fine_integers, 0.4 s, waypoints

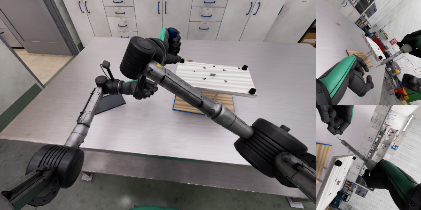R 573 -24 274, 47 -83 -30, 86 50 -4, 0, tips 35 64 103, 20 39 66, 5 37 66, -9 34 62, -22 33 58. L 540 76 116, -59 -81 -4, -81 58 10, 3, tips 18 -33 107, 18 -60 108, 6 -43 73, -10 -40 66, -22 -39 59. Base. Head 7 39. Camera 159 10 490, 65 9 -75, 11 -99 -2
57286,-2406,27358,9455,17039,-7410,0,3486,6411,10269,2028,3872,6608,548,3709,6637,-917,3364,6184,-2194,3260,5827,53974,7614,11550,8276,-14294,6464,329,1773,-3325,10660,1804,-6048,10769,644,-4261,7295,-1027,-4032,6594,-2167,-3946,5936,0,0,0,1138,6809

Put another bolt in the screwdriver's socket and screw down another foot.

63033,-8694,36785,5871,17628,-5554,0,3429,6466,10285,2034,4593,5588,476,4608,6139,-1027,4186,5625,-2134,3979,4871,55856,13199,10867,8202,-16696,5041,342,1777,-3368,10614,1797,-5951,10753,641,-4374,7412,-1031,-4027,6531,-2150,-3953,5955,-2,2,-1,1130,6809
